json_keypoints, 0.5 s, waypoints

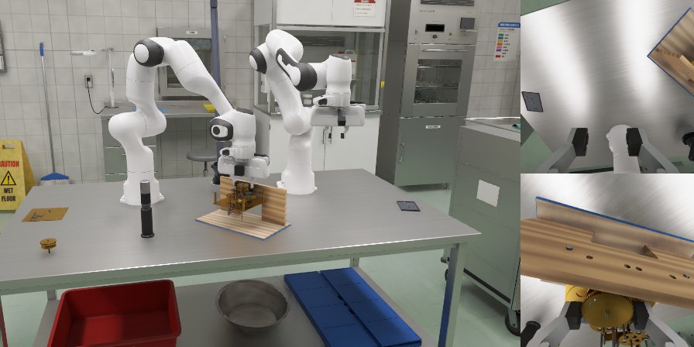R 386 19 149, -1 0 -100, 57 82 -1, 49. L 499 341 349, 0 1 -100, -23 -97 -1, 38. Camera 2079 -364 663, -93 25 -26, 25 97 2
{"right": {"points": [387.1, 19.0, 268.8, 366.2, -9.6, 149.2, 405.4, 46.6, 148.5]}, "left": {"points": [499.0, 339.8, 469.2, 492.8, 312.4, 349.0, 506.1, 368.7, 349.4]}}

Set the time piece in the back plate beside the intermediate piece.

{"right": {"points": [376.6, 20.5, 261.2, 360.1, -8.7, 142.1, 394.8, 41.1, 140.5]}, "left": {"points": [499.1, 339.9, 469.2, 492.8, 312.5, 349.0, 506.2, 368.7, 349.4]}}
